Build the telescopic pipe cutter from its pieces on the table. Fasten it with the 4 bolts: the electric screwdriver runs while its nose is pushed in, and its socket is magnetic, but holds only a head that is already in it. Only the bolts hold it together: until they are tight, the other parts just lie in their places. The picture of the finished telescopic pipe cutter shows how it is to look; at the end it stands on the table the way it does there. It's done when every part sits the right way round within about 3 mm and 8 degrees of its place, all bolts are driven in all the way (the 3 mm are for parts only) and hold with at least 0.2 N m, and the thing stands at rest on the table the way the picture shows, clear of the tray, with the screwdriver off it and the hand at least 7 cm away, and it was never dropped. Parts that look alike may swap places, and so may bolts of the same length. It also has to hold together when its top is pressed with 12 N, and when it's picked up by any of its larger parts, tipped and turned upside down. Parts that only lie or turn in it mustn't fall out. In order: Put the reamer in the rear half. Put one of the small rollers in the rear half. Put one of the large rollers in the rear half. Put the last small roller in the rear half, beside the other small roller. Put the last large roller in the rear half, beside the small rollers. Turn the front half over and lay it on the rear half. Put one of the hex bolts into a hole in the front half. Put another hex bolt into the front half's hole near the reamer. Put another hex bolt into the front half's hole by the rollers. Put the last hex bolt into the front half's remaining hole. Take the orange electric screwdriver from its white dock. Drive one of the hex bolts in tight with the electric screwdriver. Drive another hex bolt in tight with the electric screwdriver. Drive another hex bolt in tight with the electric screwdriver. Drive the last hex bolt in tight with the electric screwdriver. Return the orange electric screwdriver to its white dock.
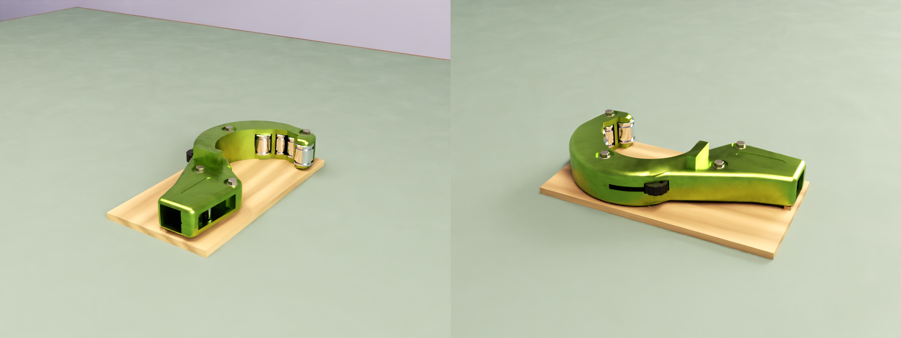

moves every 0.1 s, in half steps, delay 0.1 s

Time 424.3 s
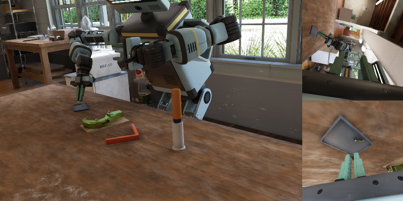C518 R396617637485586451596500471008e382543734 L460542541431500573500400500038e566529535

R514466457502516478500
R515466443503524466500
R513474441504530454500
R513480441504532450500
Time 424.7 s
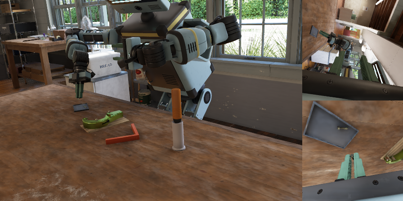C518 R399610627496589454589482458008e380539725 L461542541431500573500400500038e566529535

R517482439508534450500e491488439
R519484439510534451500 Le500500500
R519490441512534451500e495500439
R519494445516534449500 Le502508500
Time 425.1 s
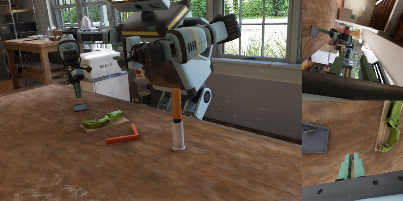C518 R402607613519589459562457435008e378538712 L460543541432500573500400500038e566528535

R515484439518534453500e499504436
R519496443522532452500
R517492437522532454500
R519504441526532454500
